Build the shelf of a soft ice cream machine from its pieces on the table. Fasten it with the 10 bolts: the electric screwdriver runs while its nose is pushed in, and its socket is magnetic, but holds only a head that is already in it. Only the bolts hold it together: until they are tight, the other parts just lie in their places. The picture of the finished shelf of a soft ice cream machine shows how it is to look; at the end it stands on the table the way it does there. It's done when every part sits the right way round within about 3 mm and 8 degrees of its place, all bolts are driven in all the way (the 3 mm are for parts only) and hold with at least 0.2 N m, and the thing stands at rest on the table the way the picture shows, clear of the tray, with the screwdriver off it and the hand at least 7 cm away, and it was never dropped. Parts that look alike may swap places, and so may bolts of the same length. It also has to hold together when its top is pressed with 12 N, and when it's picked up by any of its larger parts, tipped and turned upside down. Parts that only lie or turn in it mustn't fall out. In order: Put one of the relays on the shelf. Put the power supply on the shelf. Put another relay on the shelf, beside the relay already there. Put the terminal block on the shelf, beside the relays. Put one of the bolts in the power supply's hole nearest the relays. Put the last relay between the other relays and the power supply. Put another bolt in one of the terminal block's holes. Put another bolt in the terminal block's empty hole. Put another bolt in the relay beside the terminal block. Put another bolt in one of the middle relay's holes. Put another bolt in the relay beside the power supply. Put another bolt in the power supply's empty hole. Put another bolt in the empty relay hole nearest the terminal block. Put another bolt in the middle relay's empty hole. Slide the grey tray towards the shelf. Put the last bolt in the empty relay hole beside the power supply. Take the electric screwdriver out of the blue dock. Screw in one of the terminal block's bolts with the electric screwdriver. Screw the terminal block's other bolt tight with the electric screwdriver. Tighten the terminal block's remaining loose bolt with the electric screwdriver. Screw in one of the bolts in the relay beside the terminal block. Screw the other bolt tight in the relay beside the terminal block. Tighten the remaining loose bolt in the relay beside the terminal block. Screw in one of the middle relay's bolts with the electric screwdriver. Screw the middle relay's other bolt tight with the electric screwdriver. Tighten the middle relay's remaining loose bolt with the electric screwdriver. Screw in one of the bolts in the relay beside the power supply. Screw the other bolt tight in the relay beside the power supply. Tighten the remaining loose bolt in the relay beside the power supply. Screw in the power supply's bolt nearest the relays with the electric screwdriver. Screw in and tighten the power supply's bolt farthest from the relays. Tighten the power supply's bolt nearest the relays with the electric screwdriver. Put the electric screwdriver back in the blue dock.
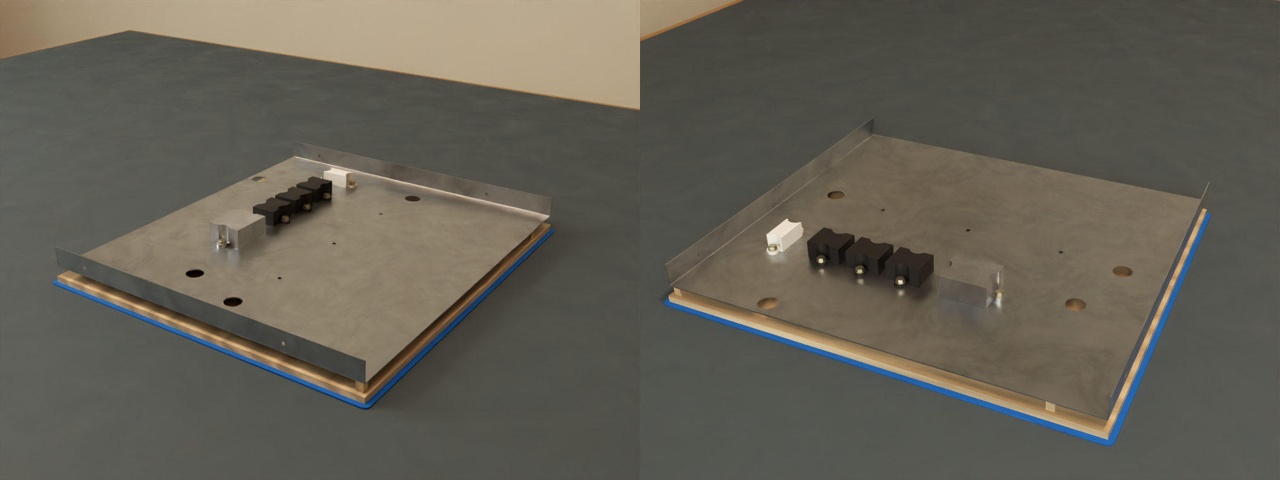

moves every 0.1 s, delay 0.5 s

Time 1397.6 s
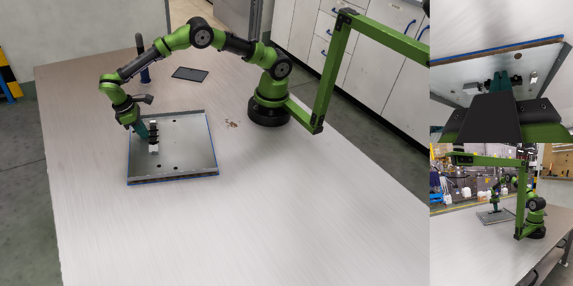C542 R446683463533594505485500599005e495597481

hold
hold
hold
hold
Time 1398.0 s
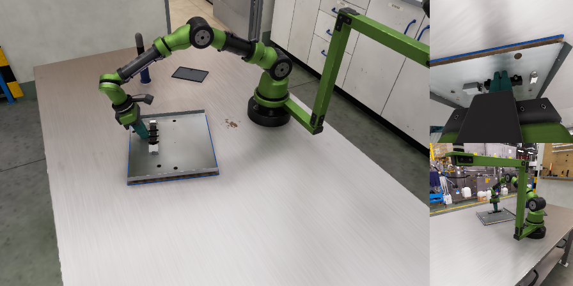C542 R446683463533594505485500599005e495597481

hold
hold
hold
hold
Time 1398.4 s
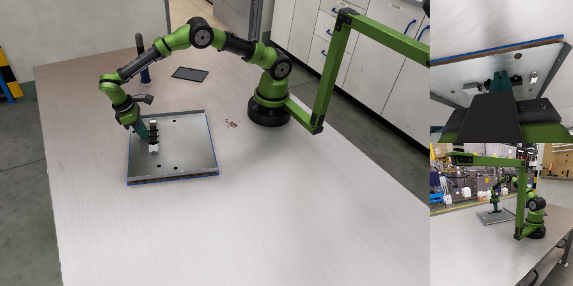C542 R446683463533594505485500599005e495597481

hold
hold
hold
hold
